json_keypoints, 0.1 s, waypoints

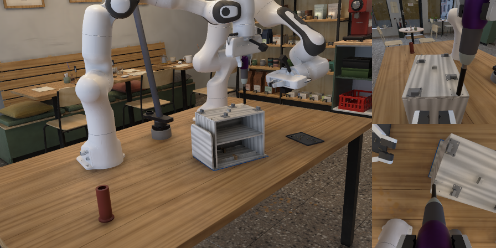R 416 134 1133, 0 0 -100, 1 -100 0, 36. L 505 210 1038, -34 -93 -16, -94 34 0, 10. Camera 1325 -1063 1343, -70 65 -30, 69 72 -6
{"right": {"points": [415.7, 134.5, 1252.8, 415.9, 162.5, 1132.8, 416.4, 106.0, 1132.9]}, "left": {"points": [546.0, 321.7, 1057.1, 491.6, 215.4, 1037.7, 519.3, 205.4, 1037.6]}}

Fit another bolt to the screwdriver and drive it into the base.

{"right": {"points": [415.0, 133.3, 1249.9, 415.5, 156.9, 1129.9, 416.1, 110.2, 1129.8]}, "left": {"points": [545.8, 321.6, 1057.6, 491.5, 215.4, 1037.9, 519.5, 205.2, 1038.0]}}
